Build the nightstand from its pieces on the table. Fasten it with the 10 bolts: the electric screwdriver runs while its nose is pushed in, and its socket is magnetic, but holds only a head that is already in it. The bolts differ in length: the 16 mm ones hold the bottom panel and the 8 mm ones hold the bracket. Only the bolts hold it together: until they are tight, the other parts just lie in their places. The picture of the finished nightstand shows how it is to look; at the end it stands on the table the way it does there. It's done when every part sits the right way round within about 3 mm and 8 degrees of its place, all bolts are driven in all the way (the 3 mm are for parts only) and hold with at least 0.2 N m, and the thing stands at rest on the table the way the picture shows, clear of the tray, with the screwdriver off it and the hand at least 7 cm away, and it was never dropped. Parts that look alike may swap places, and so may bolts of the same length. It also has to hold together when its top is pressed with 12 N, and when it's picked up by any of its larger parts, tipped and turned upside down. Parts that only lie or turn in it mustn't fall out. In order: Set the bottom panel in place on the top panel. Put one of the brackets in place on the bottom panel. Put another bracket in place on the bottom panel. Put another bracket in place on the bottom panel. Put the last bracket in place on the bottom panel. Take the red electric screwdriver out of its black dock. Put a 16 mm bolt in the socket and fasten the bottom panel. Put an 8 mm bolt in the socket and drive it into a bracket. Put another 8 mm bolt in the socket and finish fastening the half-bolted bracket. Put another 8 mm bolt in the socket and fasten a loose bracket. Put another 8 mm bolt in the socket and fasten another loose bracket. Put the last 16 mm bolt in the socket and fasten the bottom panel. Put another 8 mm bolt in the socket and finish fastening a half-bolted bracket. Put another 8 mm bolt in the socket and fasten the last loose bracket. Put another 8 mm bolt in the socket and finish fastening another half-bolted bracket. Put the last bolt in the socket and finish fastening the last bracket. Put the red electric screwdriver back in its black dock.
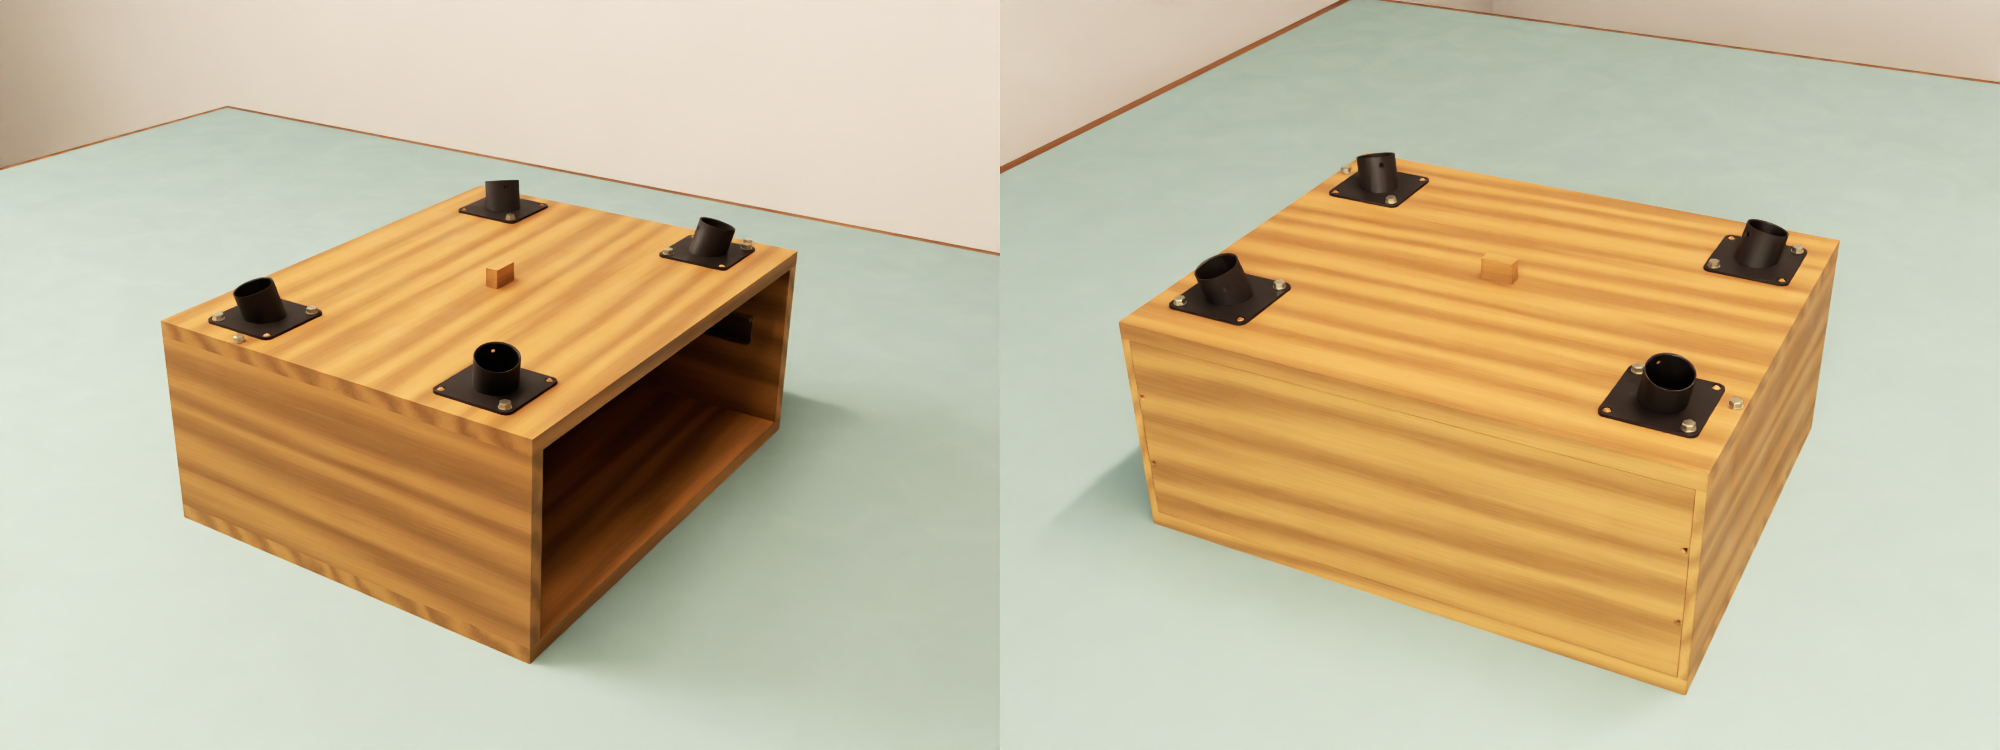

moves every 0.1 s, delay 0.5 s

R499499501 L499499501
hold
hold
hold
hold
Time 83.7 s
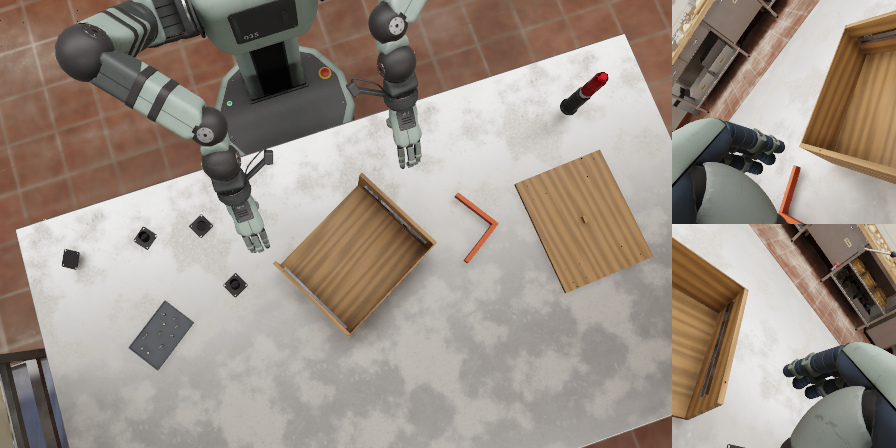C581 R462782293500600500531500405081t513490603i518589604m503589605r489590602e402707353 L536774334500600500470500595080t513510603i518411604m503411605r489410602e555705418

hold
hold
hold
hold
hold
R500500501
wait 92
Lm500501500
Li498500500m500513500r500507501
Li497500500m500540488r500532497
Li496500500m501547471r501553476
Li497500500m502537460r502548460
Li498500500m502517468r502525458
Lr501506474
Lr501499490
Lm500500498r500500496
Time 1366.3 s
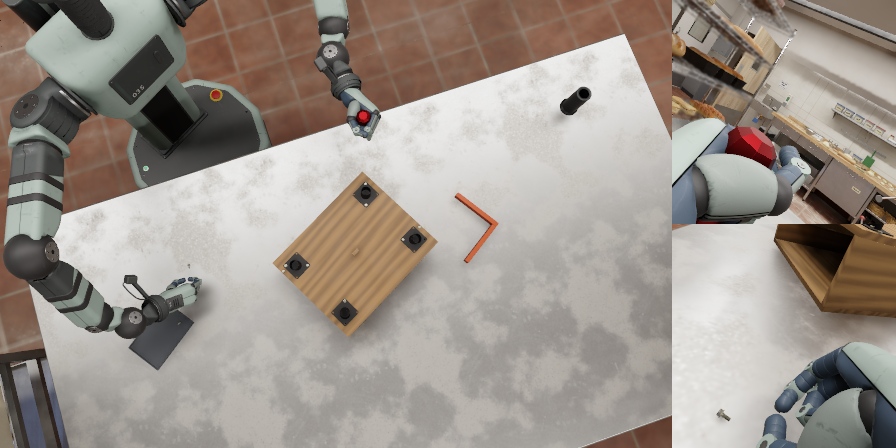C581 R409844267493587548600502509000t514531591i515548591m506536562r492534555e361749274 L517762331478499402403515521000t530445586i516471560m505472560r493475556e492741444

hold
Lr499490487
hold
hold
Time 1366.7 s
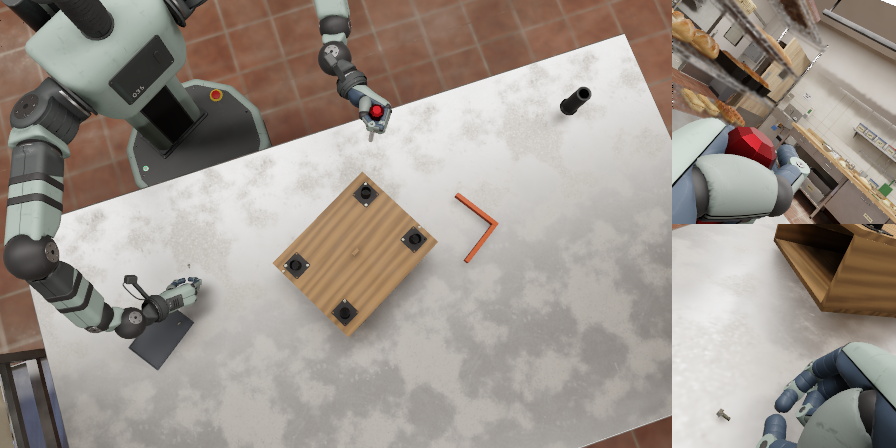C581 R409844267493587548600502509000t514531591i515548591m506536562r492534555e361749274 L522758331487491401401507512000t530445584i516471560m505472560r493475556e492741444

Lt498497498
L499499501501500500500i502492486
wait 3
Lt498496499
hold
hold
Lt498496498
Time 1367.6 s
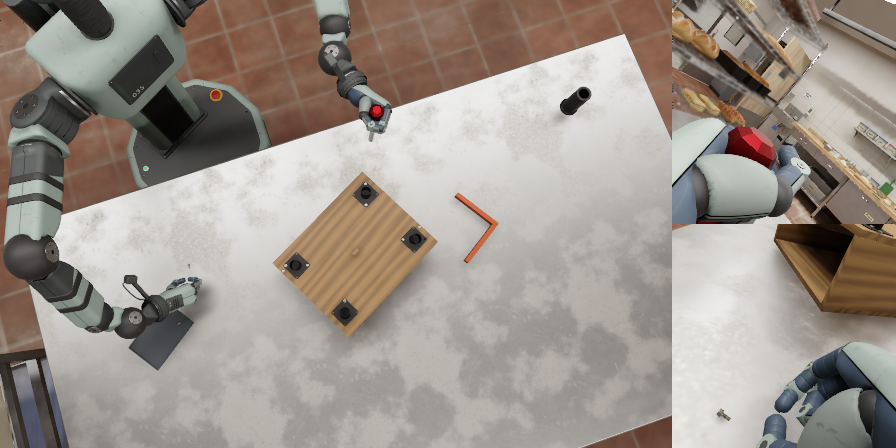C581 R409844267493587548600502509000t514531591i515548591m506536562r492534555e361749274 L522759331487492401401507512000t530445586i517471560m505472560r493475556e491741444

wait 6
Lr499490487
Lt498495497
Li501492485
hold
Lm499491489
hold
hold
hold
hold
Lm501490489
hold
hold
Lt498495496
Li502491486
hold
Lt499496497
hold
R499500502 Lt499496498
R499502505500499500500
R498505510500498500500
R497509516499497500500
R497512519499497500500
R498512516500498500500 Lt498496498
R498510510
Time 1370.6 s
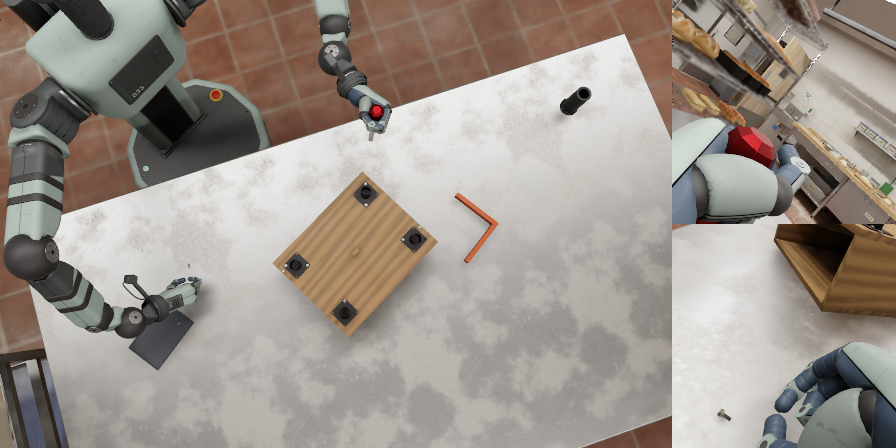C581 R409844267494587548600502509000t514531591i515548591m506536562r492534555e361749274 L522759331487492401401507512000t531445584i516471560m505472560r492475556e491741444

R498508505
R499505501
hold
R499501501
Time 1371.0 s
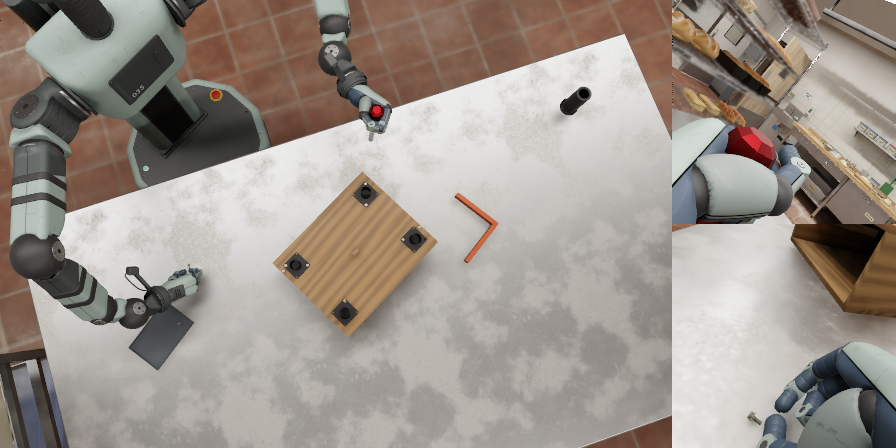C581 R408849274491588548599503513000t514531591i515548591m506536562r492534555e364750275 L522759332487492401401507512000t531445585i516471560m505472560r492475556e491741444

hold
hold
hold
hold
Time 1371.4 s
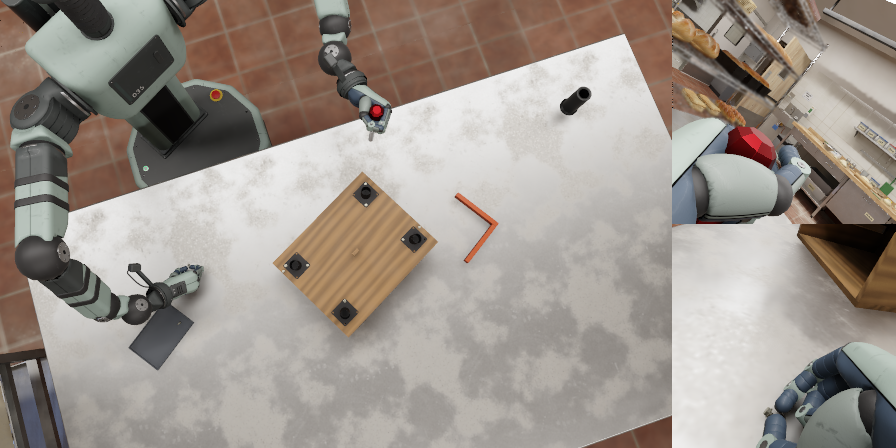C581 R408852275491587548599503513000t514531591i515548591m506536562r492534555e365752274 L522759331487492401401507512000t531445585i516471560m505472560r492475556e491741444

hold
Rt500499500
hold
hold
hold
Lm499491489
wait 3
R500500500 Lt498496498
Lm500490489
Rt500501500
Lm501490489
hold
hold
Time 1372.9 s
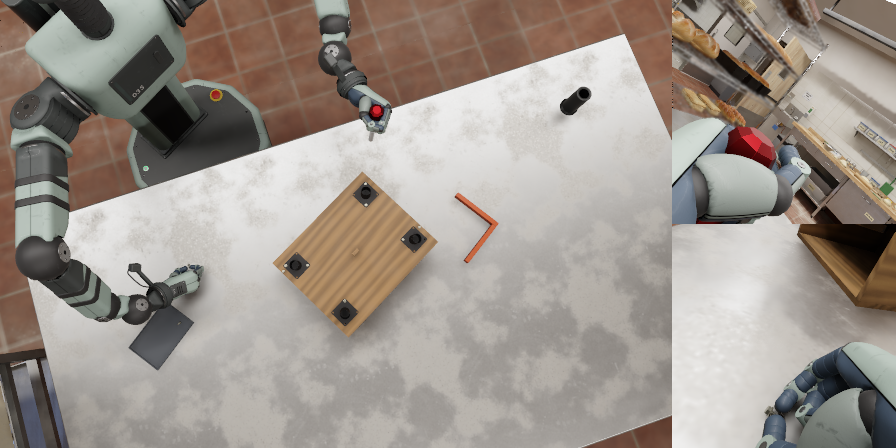C581 R408852275491587548599503513000t514530590i515548591m506536562r492534555e365752274 L522759331487492401401507512000t531445585i516471560m504472560r492475556e491741444

hold
Ri500501501
hold
hold
hold
hold
Ri499501501
hold
hold
R498500501
hold
hold
R499500501500499500500
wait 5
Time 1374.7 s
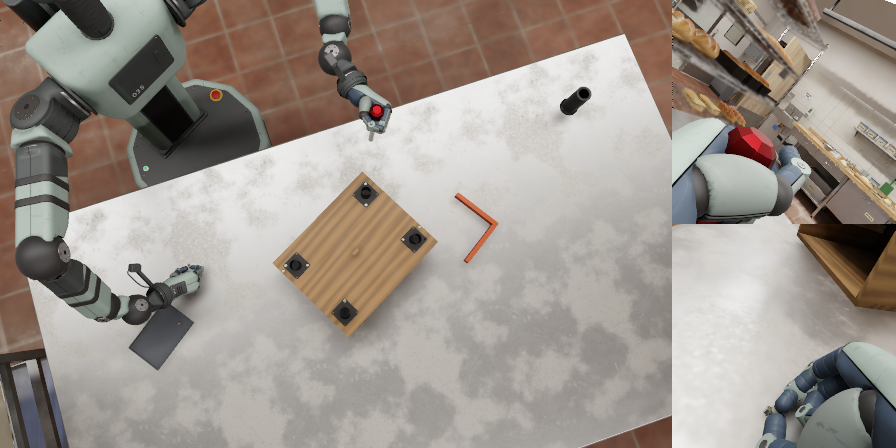C581 R408852275491587548599502513000t515531590i515548592m506536562r492534555e365753274 L522759332487492401401507512000t530445586i516471560m505472560r492475556e491741444

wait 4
Rt500501500i500498500 Lm500490489
Rt500504500i501495500
hold
Rt500504500i501495499
Rt500500499i500499499
Rt500502498i500497498m500500498r500500498
Rm500500497
Rr500500497
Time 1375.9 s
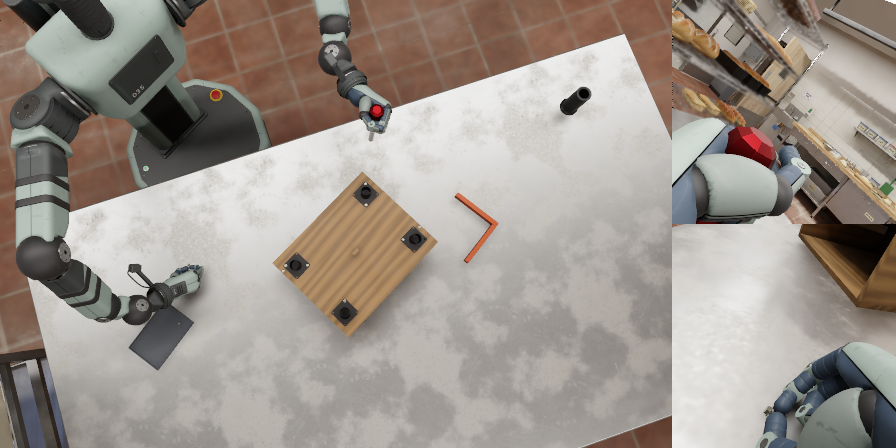C581 R408852275491587548599502514000t515533590i516546592m506536562r492534555e365753274 L522759332487492401401507512000t530445586i516471560m505472560r492475556e491741444

Rm500500497
Rm500500497r500500498
Rr500500498
Rm500500498
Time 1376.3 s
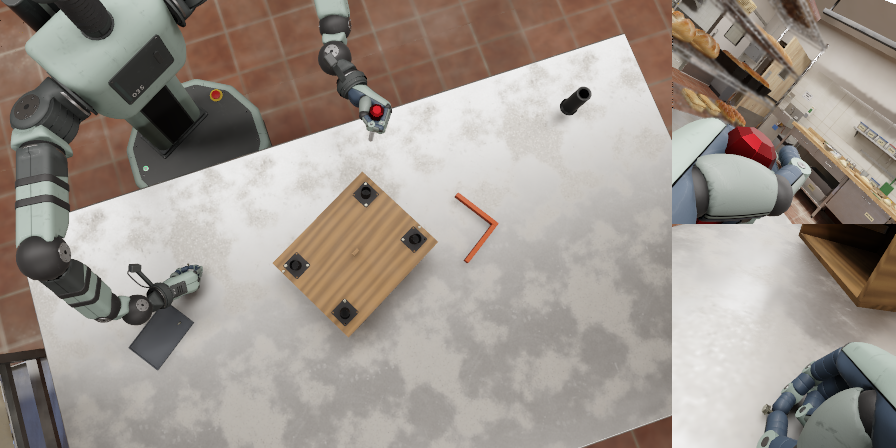C581 R408852275491587548599503514000t515533590i516544592m506537561r492534555e365753274 L522759332487492401401507512000t530445586i516471560m505472560r492475556e491741444

Rr500501498
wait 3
Lm499490489
hold
Rt500501500i500499500
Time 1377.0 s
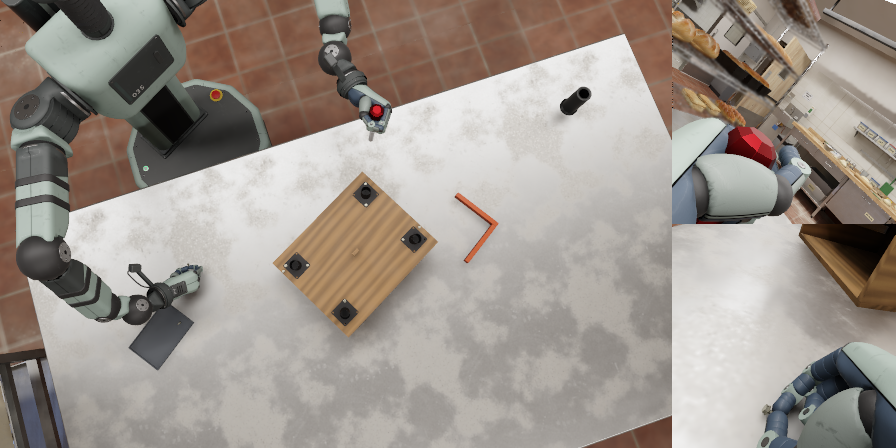C581 R408852275491587548599503514000t515533590i516544592m506537556r492535550e365753274 L522759332487492401401507512000t530445586i516471560m505472560r492475556e491741444

Rt500499500i500501500
hold
Lm500490489
Rt500498500i500502500
Rt500497500i500503500 Lm501490489
Ri499503500
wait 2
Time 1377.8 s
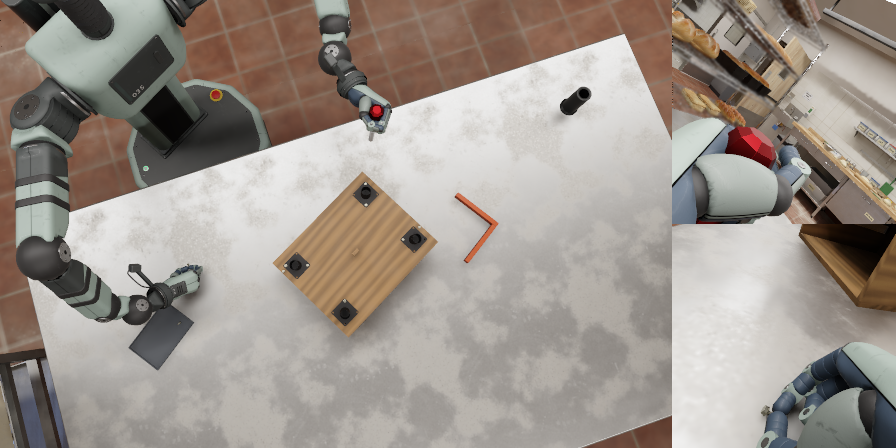C581 R408852275491587548599503514000t515533590i516545591m506537556r492535550e365753274 L522759331487492401401507512000t530445586i516471560m504472560r492475556e491741444

hold
hold
Ri500500501 Lt498495497
hold
Rt500501500
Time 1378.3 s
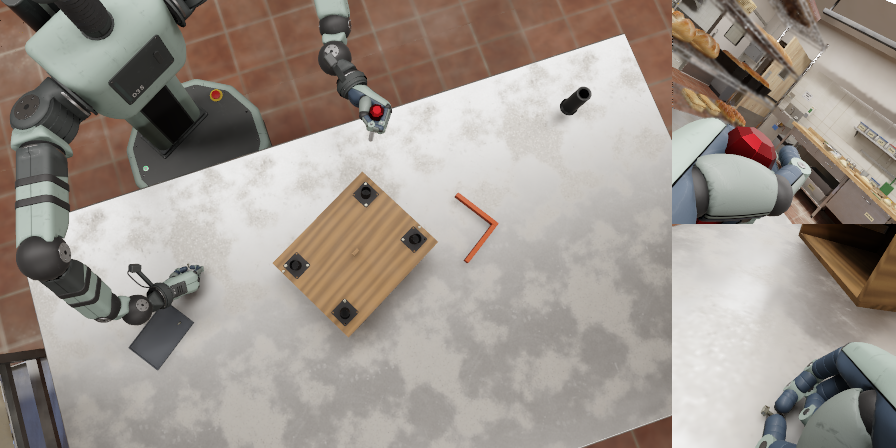C581 R408852275491587548599502514000t514530590i516547592m506537556r492535550e365753274 L522759331487492401401507512000t530445586i516471560m505472560r492475556e491741444

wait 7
R498500501
R498500502
R498501502 Lr500490487
hold
hold
hold
hold
hold
Li502491487
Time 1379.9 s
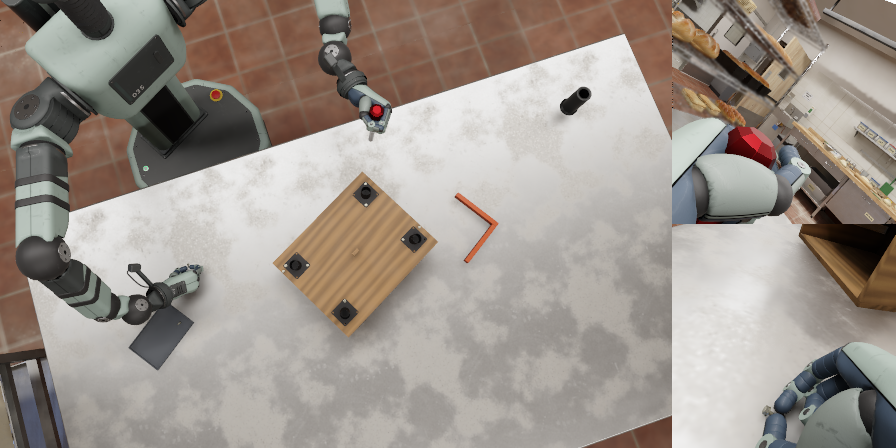C581 R408852275491587548599502514000t515531590i516547591m506537556r492535550e365753274 L522759332487492401401507512000t530445586i516471560m505472560r493475556e491741444

Ri499501500 Lt497496497r499490487
hold
hold
Ri499500501
Lt498496498
hold
R498500501 Lm499490489
hold
R498500502 Lt498496498
R498500502 Li502491486
hold
hold
Lm501491489
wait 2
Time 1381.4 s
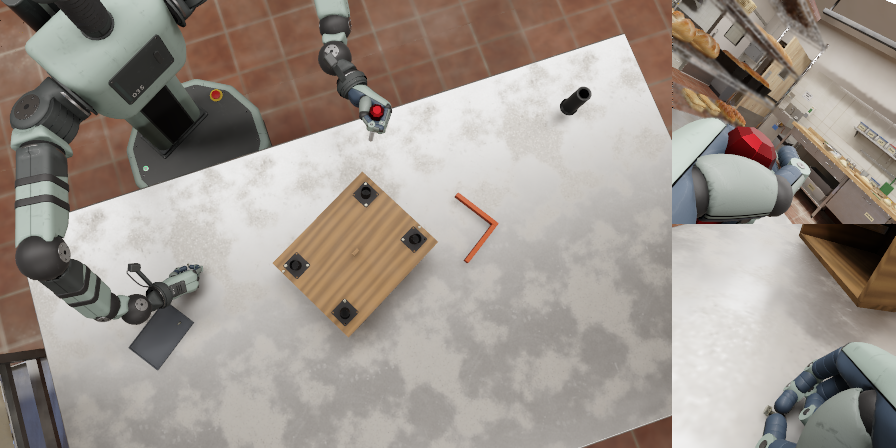C581 R407852276491587548599502514000t515531590i515547592m506537556r492535550e365752274 L522759331487492401401507512000t530445585i516471560m504472560r493475556e491741444

hold
Lt499496498
hold
hold
Lr499490487
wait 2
Ri500499501m499500506r500499506
Rt500504501i501496500
Ri501495500
Rt500504500
Rt500500499i500499500
R499500501t500502498i500497498m500500499r500500499
Rt500503499i500496498m500500497r500500497
Rt500503499
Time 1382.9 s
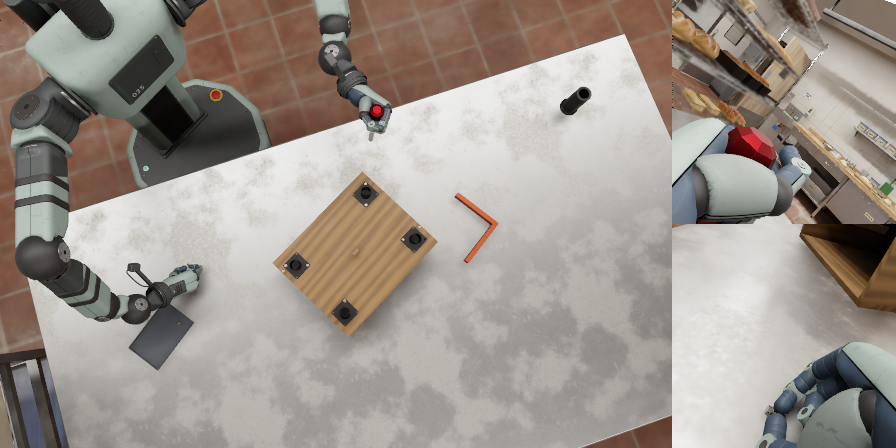C581 R407852276491587548599502514000t515531590i516546592m505536560r492534554e365752274 L522759332487492401401507512000t531445586i517471560m505472560r493475556e491741444

Rm500500497
Rm500500497r500500498
Rr500500498 Lm500490489
Rm500500498r500500498
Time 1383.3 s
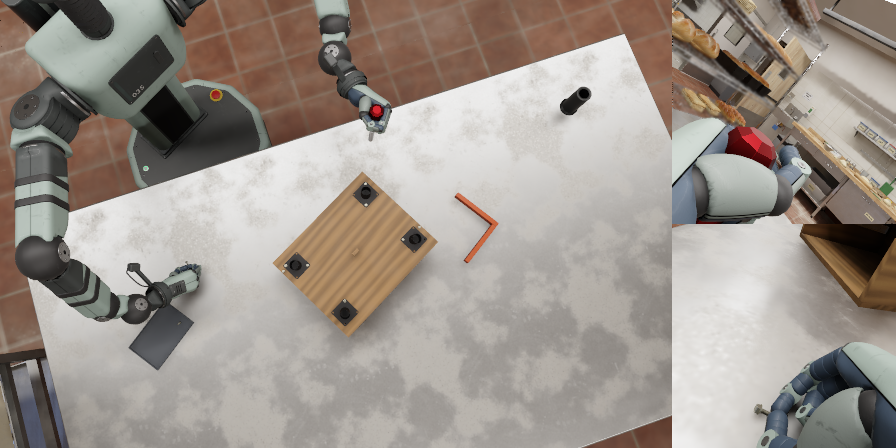C581 R407852276491587548599503514000t515534590i516544592m505536562r492534555e365752274 L522759332487492401401507512000t531445586i517471560m505472560r493475556e491741444

Rr500501498
hold
hold
hold
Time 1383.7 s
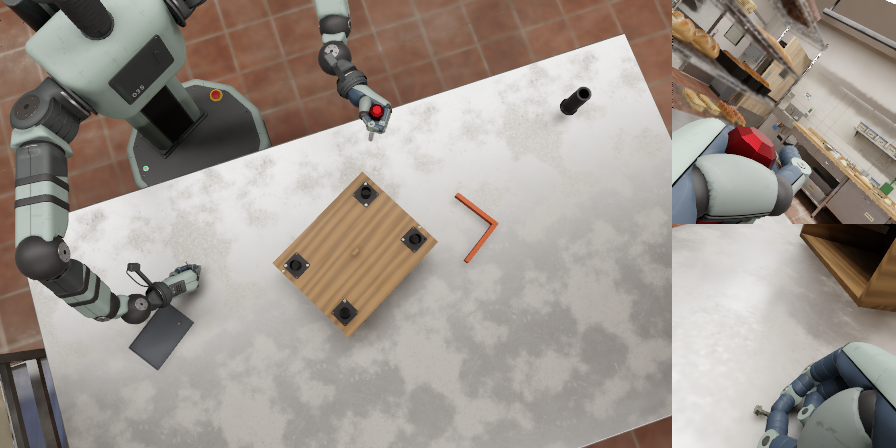C581 R407852276491587548599503514000t514534590i516543592m505537558r492534552e365752274 L522759332487492401401507512000t531445586i517471560m505472560r493475556e491741444

hold
Li501492485
hold
Lt498495497
hold
Rt500502499i500498499
Rt500499499i500502499m500500502r500499503
Rt500496500i499506500m500500504r500499505
Rt500495500i499507500 Lm499491489
Rt500496501m500500502r500500503
Ri499504501m500500502
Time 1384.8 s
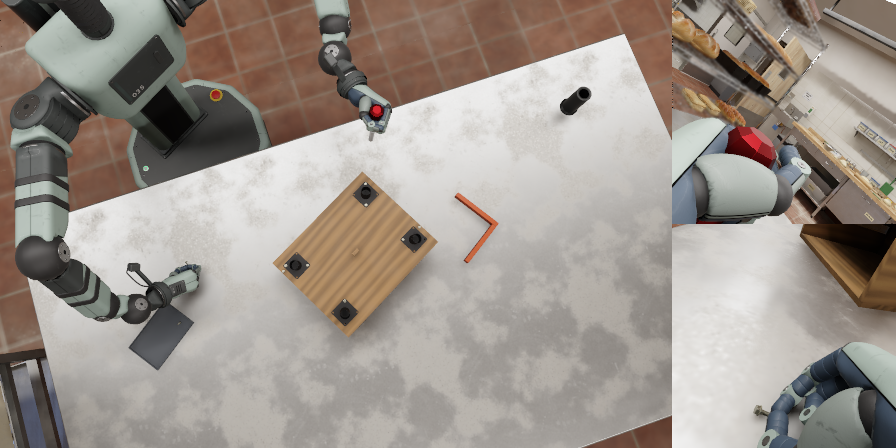C581 R407852276491587548599503514000t514534590i516543592m505537556r492535550e365752274 L522759332487492401401507512000t531445586i516471560m505472560r493475556e491741444

Rm500500502
Ri500502501
R499498501 Li502491486m500490489
R499496500t500501500m500500501
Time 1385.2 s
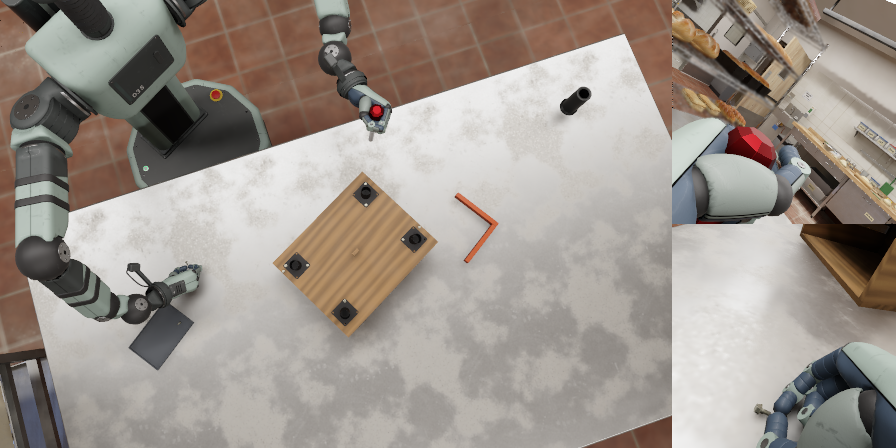C581 R407852276491587548599503514000t515531590i516547591m505536559r492534554e365752274 L522759331487492401401507512000t530445586i516471560m504472560r493475556e491741444

R501492497i500499499 Lm501490489
R502488493t500504498i500496498m500500498r500500498
R502486487
R502485483m500500497r500500497
R503487484m500500497 Lr499490488
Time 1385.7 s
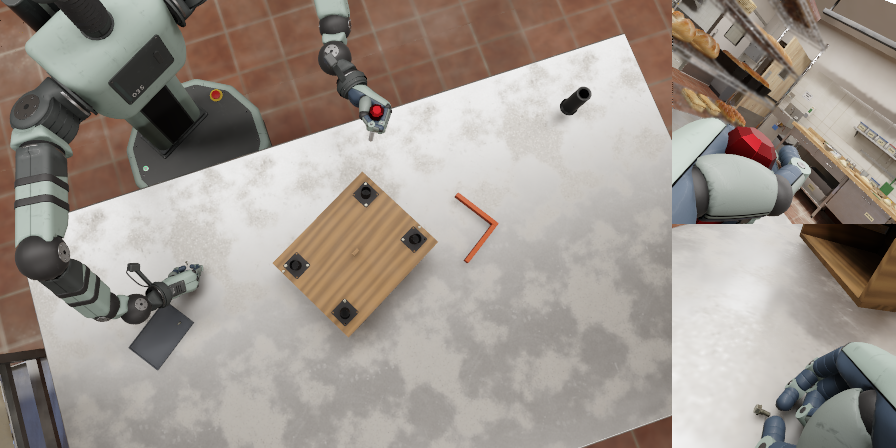C581 R407852276491587548599503514002t514529591i515550592m505536562r492534555e365752274 L522759331487492401401507512000t530445586i516471560m504472560r492475556e491741444

R502491488i500499500r500500498
R501495493t500498502i500501502m500500503r500500503 Lt497496497
hold
Ri500501501m500500504
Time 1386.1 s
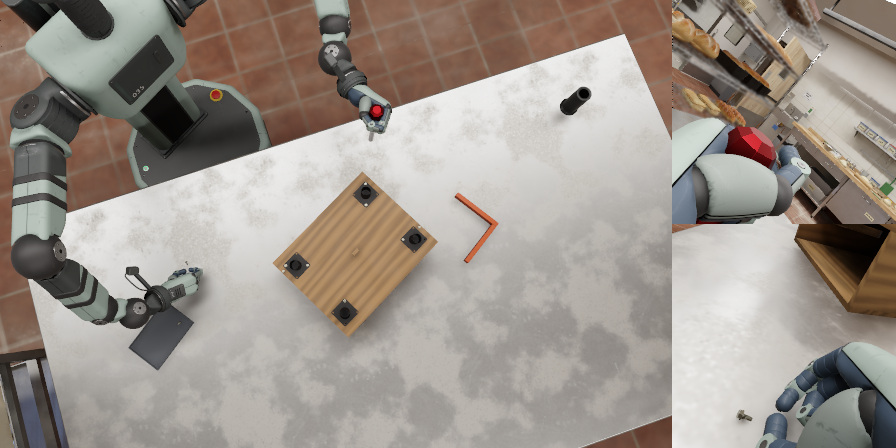C581 R408848273491587548599503514000t514532589i515548591m505536560r492534554e364750275 L522759332487492401401507512000t530445586i516471560m505472560r492475556e491741444

hold
Lt498496498
hold
R499499501
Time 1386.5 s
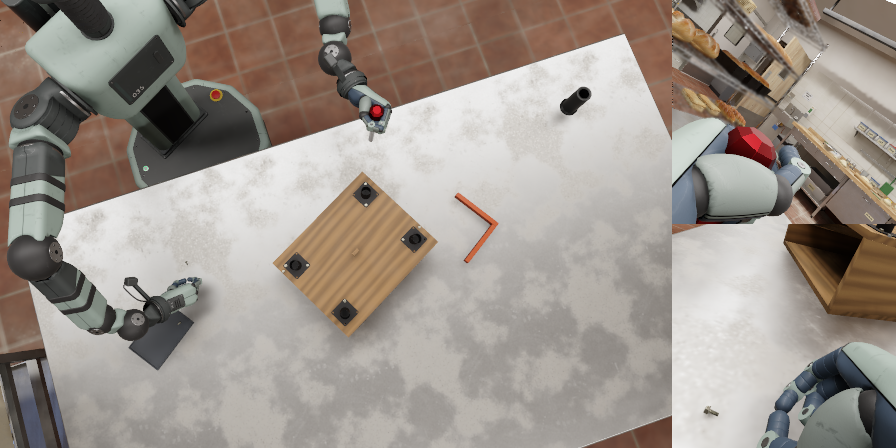C581 R409844267491587548599503514000t514533589i516547591m505536558r492534552e362750274 L522759331487492401401507512000t530445585i516471560m505472560r492475556e491741444

hold
hold
hold
hold
hold
Lt499496498
hold
hold
hold
hold
Lr499490487
hold
hold
hold
hold
hold
hold
hold
hold
Lt498495497
Lm500490489
hold
Lr500490487
hold
hold
hold
hold
hold
hold
hold
hold
Lr499490487
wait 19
Lm499490489
hold
hold
hold
Lm500490489
hold
hold
Lm501490489r499490488
hold
hold
hold
hold
hold
hold
hold
hold
Lr499490487
R502497502
R506493504500499500500
R514487507500497500500
R521480509500496500500
R528474512500494500500
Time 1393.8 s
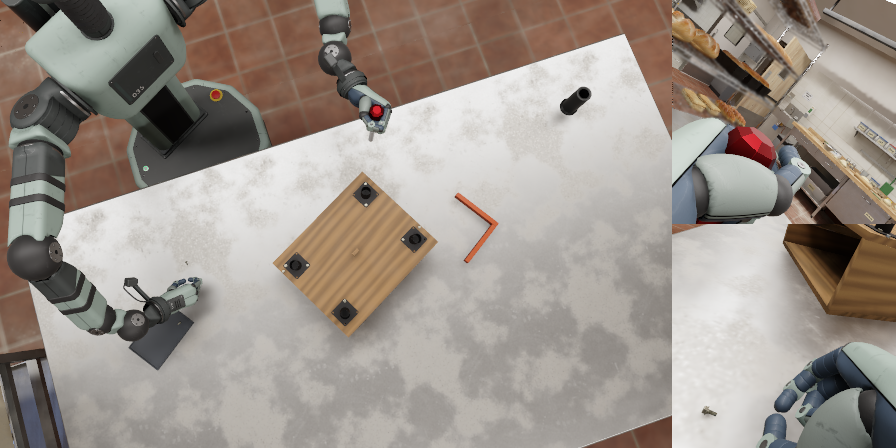C581 R409844267491587548599503514000t514531591i516548592m505536562r492534555e362750274 L522759331487492401401507512000t530445585i516471560m505472560r492475556e491741444

R531471515500493500500
R534469516500493499500
R535468516500493499500
R535469516500493500500
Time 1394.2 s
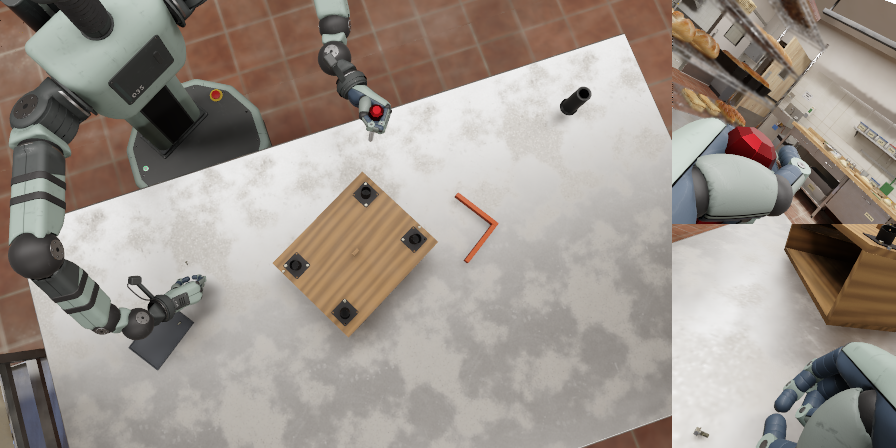C581 R413840269490587548599503517000t514531591i516548592m505536562r492534555e364748275 L522759331487492401401507512000t530445585i516471560m505472560r492475556e491741444

R534469516500493500500 Lm500490489
R530472514500494500500
R526476512500495500500
R518482509500496500500
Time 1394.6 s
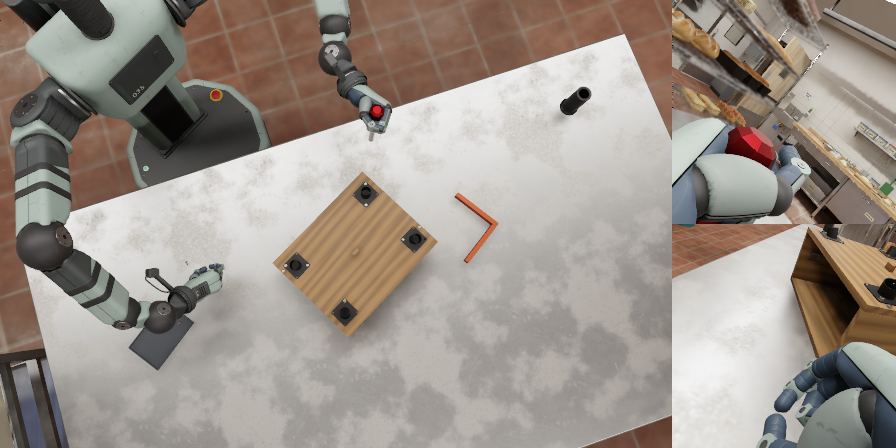C581 R427828274485587546596502527000t514531591i516548592m505536562r492534555e371742278 L522759332487492401401507512000t530445585i516471560m505472560r492475556e491741444

R511488506500497499500
R505494503
hold
hold
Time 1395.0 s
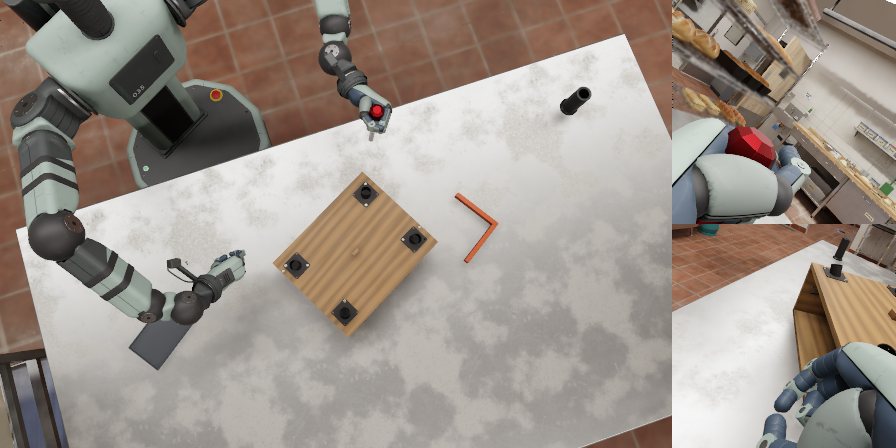C581 R441816280480587544593503536000t514531591i516548592m505536562r492534555e378738282 L522759332487492401401507512000t530445585i516471560m505472560r492475556e491741444

hold
hold
hold
hold
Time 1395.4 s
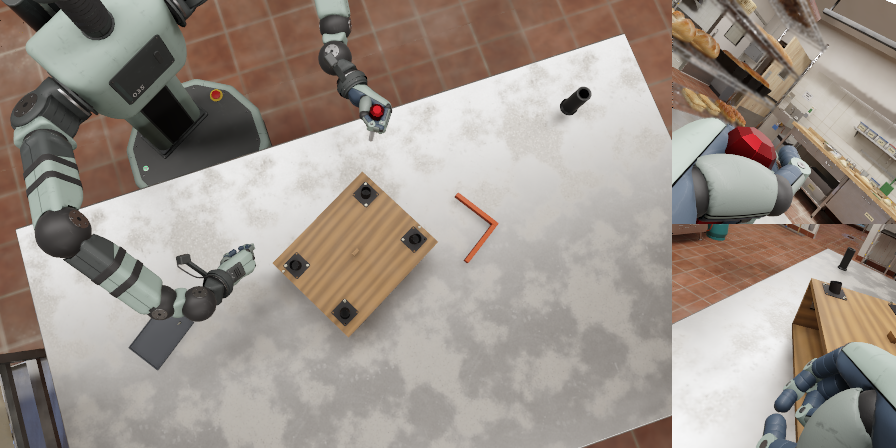C581 R446811282479588544592502539000t514531591i516548592m505536562r492534555e381738284 L522759332487492401401507512000t530445585i516471560m505472560r492475556e491741444

B499498500
B495491500
B487478500
Li502491487 B480465500
B475455499
B472451499
B472452499
B476457500
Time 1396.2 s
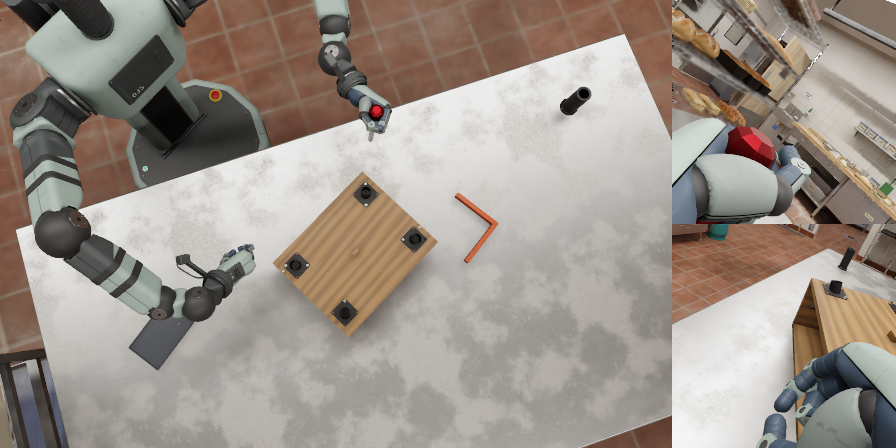C581 R445812282479587544592503539000t514531591i516548592m505536562r492534555e379738283 L522759331487492401401507512000t530445585i516471560m505472560r492475556e490741444

Lm499490489 B482467500
B489481500
hold
hold
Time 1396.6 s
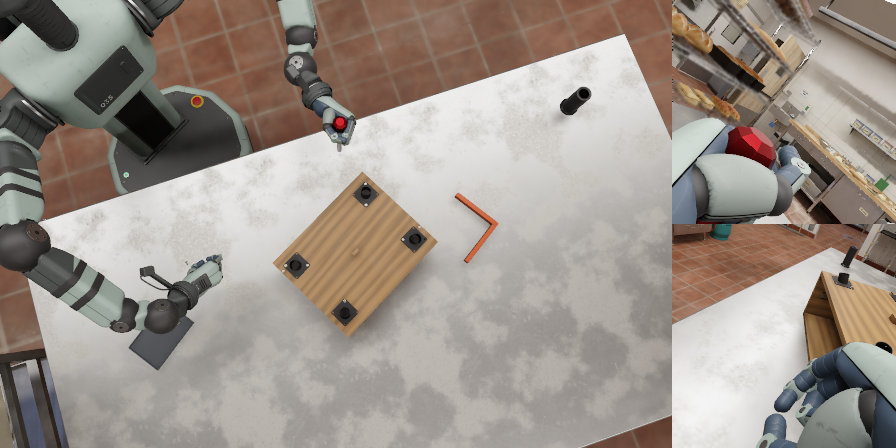C581 R425811275480588544592502539000t514531591i516548592m505536562r492534555e360738277 L500758324487492401401507513000t530445585i516471560m505472560r492475556e471740437

hold
Li502491486m500490489
R496498500500500500500
Lm501490489
